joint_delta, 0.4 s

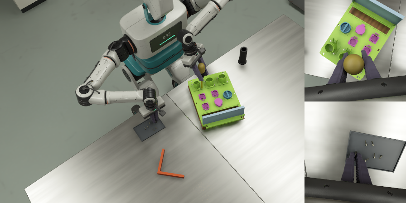R joints 106 65 -110 123 -84 84 59, 359 -275 17, -6 0 -100, -5 -100 0, 6. L joints 134 13 -106 113 -72 79 -70, 394 33 170, 36 11 -93, 30 -96 0, 35. Torso joints 215. Base. Camera 1211 -631 1663, -49 21 -85, 58 80 -14

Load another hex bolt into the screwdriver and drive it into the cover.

R497501499501497497500494 L504501503498501505500489 B500500500
